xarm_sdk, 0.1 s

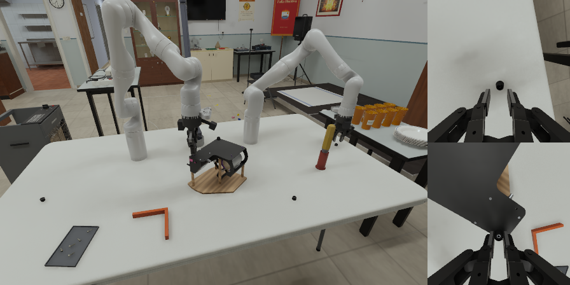R 384 -71 962, 3 0 -100, 95 -32 3, 15. L 248 795 813, 0 0 -100, 35 94 0, 30. Camera 1146 -181 1410, -85 22 -49, 25 97 -1
right.set_servo_cartesian([384.0, -71.3, 961.8, 178.4, -0.2, 71.6])
right.set_gripper_position(149)
left.set_servo_cartesian([247.5, 794.6, 813.4, -179.9, -0.1, 159.7])
left.set_gripper_position(302)

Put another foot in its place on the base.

right.set_servo_cartesian([384.3, -71.4, 960.9, 178.1, -0.3, 71.6])
right.set_gripper_position(0)
